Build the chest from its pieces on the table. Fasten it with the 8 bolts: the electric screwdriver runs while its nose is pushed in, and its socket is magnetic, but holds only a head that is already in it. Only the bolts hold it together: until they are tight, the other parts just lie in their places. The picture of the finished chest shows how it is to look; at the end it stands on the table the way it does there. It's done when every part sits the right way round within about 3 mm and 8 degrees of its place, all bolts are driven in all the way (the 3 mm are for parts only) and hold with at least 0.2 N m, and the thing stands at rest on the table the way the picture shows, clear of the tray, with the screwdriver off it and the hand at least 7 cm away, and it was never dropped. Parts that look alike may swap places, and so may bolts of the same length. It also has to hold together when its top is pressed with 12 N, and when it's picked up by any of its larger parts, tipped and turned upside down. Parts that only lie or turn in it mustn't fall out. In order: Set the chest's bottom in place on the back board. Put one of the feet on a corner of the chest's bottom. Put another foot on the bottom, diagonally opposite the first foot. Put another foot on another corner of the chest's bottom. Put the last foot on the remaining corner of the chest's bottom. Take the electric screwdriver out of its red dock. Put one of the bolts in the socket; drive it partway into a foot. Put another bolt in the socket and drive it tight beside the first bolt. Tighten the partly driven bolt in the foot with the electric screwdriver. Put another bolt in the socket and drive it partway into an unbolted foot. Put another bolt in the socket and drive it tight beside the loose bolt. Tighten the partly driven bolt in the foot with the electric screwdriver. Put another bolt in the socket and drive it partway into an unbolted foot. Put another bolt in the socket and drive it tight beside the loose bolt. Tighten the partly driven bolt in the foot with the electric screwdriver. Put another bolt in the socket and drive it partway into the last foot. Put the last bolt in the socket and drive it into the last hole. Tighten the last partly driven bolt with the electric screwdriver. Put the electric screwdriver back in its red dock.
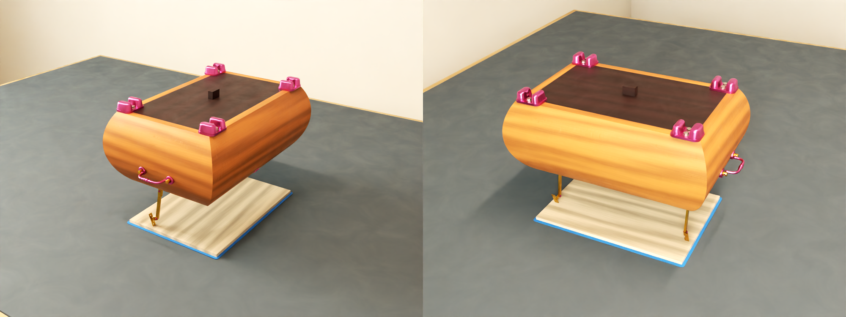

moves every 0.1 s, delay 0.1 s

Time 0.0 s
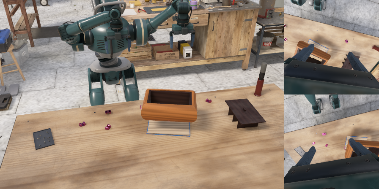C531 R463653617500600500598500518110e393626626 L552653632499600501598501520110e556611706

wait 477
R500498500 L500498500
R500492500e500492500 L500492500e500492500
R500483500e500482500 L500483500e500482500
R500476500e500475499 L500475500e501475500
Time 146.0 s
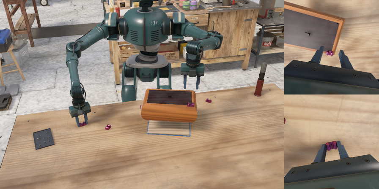C531 R407745574499600500411500454035e394659641 L557680561499600501599501489050e595641624

R502482501
R509471505
R516465510
R520462514
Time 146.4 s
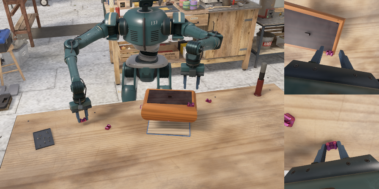C531 R409737575499600500411499454035e391655642 L557680561499600501599501489050e595641623

R522461516501500500500e489476508
R524460516
R525459517
R525457517
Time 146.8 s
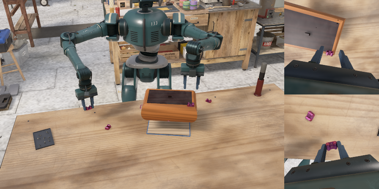C531 R419720582499600500411499454035e386645646 L557680561499600501599501489050e595642623

R525458516
R526459516
R527460517
R526460517
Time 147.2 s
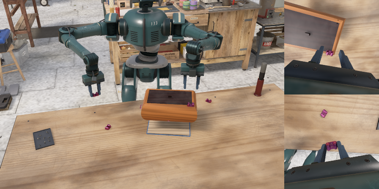C531 R429702589499600500411499454035e385638648 L557680561499600501599501489050e595642623

R524461517
R522464515
R520469513e505483498
R514477509
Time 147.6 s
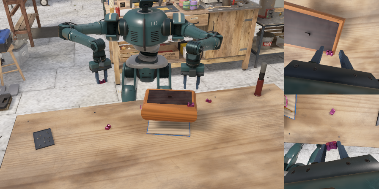C531 R439687596499600500411499454035e385631648 L557680561499600501599501489050e595642623

R509485506
R505493503
R503496501
hold
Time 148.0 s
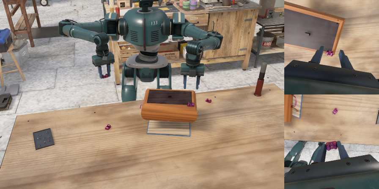C531 R443681598499600500411499454035e387627648 L557680561499600501599501489050e595642623

R500499500
hold
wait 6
B500500504
B500500515
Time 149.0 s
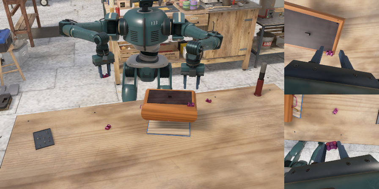C531 R443681598499600500411500454035e387627647 L557680561499600501599501489050e595642623

B500500530
B500501545
R501499501 B501501558
B501501567
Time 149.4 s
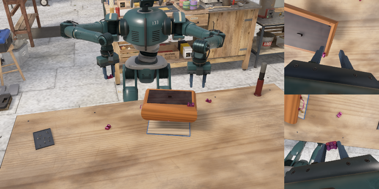C531 R451681594499600500415500447035e392627639 L568680566499600501600501497050e602642631

B501501572
R500500500 B500502574
B500501573
B500501569
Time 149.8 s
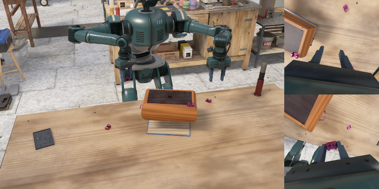C531 R477680586499600500428500431035e409627617 L596680582499600501598501518050e616642653

B501501561
B501501550
B500501536
B500500521
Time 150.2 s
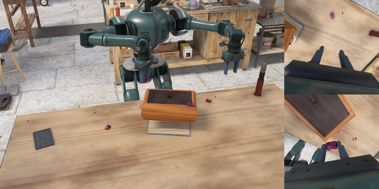C531 R500680583499600500441499419035e427627602 L618680601498600500594501535050e624642675

hold
hold
hold
hold
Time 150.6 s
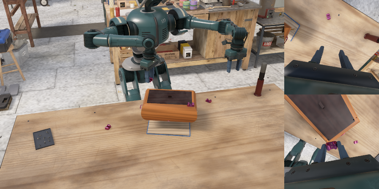C531 R504681583499600500444500417035e431627599 L622680606499600500592501539050e625642679

hold
hold
hold
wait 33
R500501500500495500500
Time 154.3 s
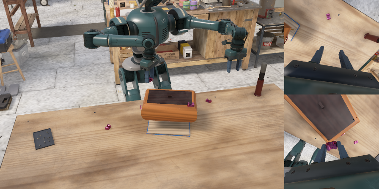C531 R504680583499600500444500417035e431627599 L622680606499600501592501539050e625642679

R500502501500489500500
R500503502500481500500
R500505503500474500500
R501507504500468500500
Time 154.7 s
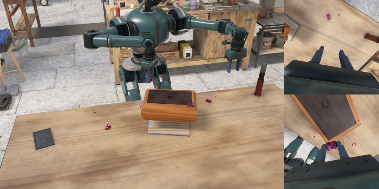C531 R504681584499600500458500409035e431628599 L622680606499600501592501539050e625642679

R501507504500465500500
R502507504500464500500
R501508504500463500500e500503499
R501508504500463500500
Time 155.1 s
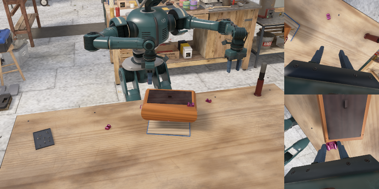C531 R505684585499600500506500400035e431630599 L622680606499600501592501539050e625642679

R501507504500463500500
R501507503501463500500
R502507502501463500500
R502507503500463500500
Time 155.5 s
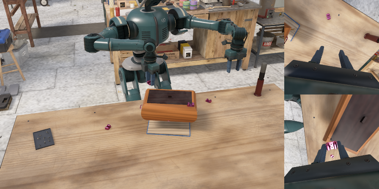C531 R506687587499600499557500418035e431632598 L622680606499600501592501539050e625641679

R501507504500463499500
R501507504500465499500e499501500
R501507503500468500500
R501505502500475500500
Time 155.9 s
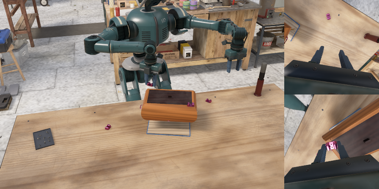C531 R507691588500600500591500458035e431634598 L622680606499600501592501539050e625641679

R500503502500483500500
R500501501500491500500
R500501500500496500500
R500501500500498500500
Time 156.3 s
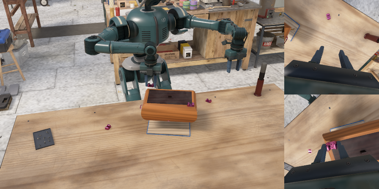C531 R507692589500600500599500484035e432635598 L622680606499600501592501539050e625641679

R500500500
hold
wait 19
R500501500
R500506500
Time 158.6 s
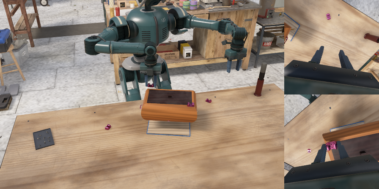C531 R507692589500600500599500486035e432635598 L622680606499600501592501539050e625641679

R500511500
R501511501
R501508501
R501505501
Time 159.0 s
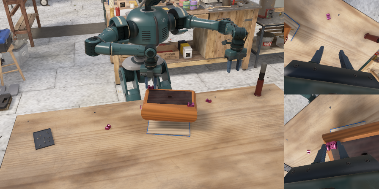C531 R507696589500600500599500486035e432636598 L622680606499600501592501539050e625641679

R500504500
R500503500
R499502500
hold
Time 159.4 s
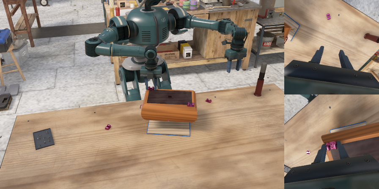C531 R507698589500600500599500486035e432637597 L622680606499600501592501539050e625641679

hold
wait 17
R500500500500500500515
R500500500500500500507
R500501500500500500510
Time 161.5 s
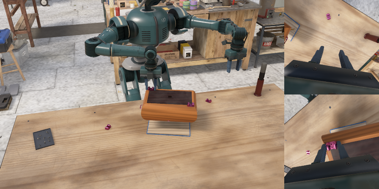C531 R507698590500600500599500486037e432637598 L622680606499600501592501539050e625641679

R500500500
R500499500
R500494500
R500487499
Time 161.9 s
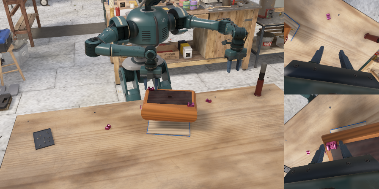C531 R507698590500600500599500486047e432637598 L622680606499600501592501539050e625641679

R500481499
R500478500500500500503
R500480500
R500485500
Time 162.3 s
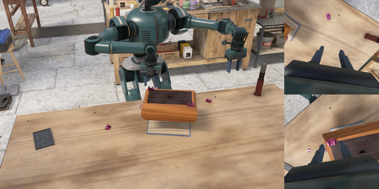C531 R507691589500600499599500486050e432634598 L622680606499600501592501539050e625641679

R500492500
R500498500
hold
hold
hold
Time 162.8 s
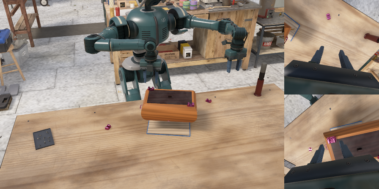C531 R507687589500600500599500486050e432633598 L622680606499600501592501539050e625641679

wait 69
R497495501 L498505502500503500500
R492489501 L494513505500507500500
R490487502 L489524511500513500500
R491488502 L485534516500518500500
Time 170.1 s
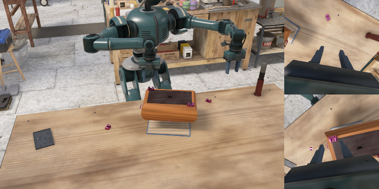C531 R505684590500600500599500486050e430632599 L620684607499600501595501532050e626642680

R494491502 L483541518500522500500
R496495501 L482544519500524500500
R497498500 L481545519500525500500
R498499500 L481546519500525500500e504516514
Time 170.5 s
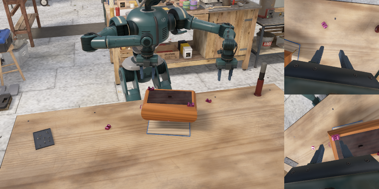C531 R503681590500600500599500486050e428631600 L613701615499600501600501500050e629650687

L481546519500525500500
L481546520500525500500
L481544520500524501500
L483542519500523501500
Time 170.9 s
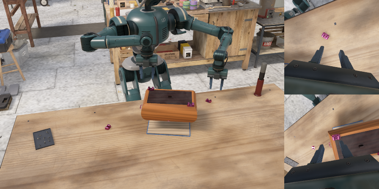C531 R502680590500600500599500486050e427631600 L605721623500600501593500464050e630658693

L487533515500518500500
L490522510500512500500
L494512505500507500500
L497506503
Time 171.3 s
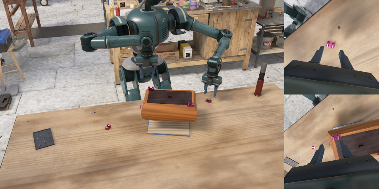C531 R502680590500600500599500486050e427631600 L599733628500600501582501443050e630663696

L499502501500501500500
L500501501
hold
hold
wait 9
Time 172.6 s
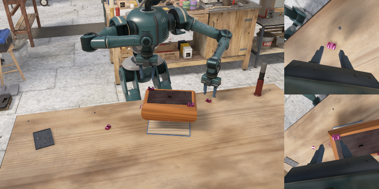C531 R502680590500600500599500486050e427631600 L599734629500600501581501441050e630664696

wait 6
L499501500
L499506500500501500500
L500511499
L500517499500502500500
L500520499500502500500e497505495
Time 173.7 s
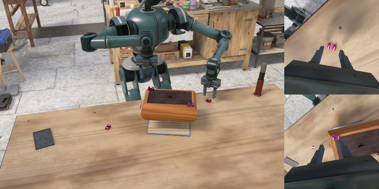C531 R502680590500600500599500486050e427631600 L599737629500600501580501441050e629665696

Re500497500 L499517499
L500511499500501500500
L500508501
L500508501
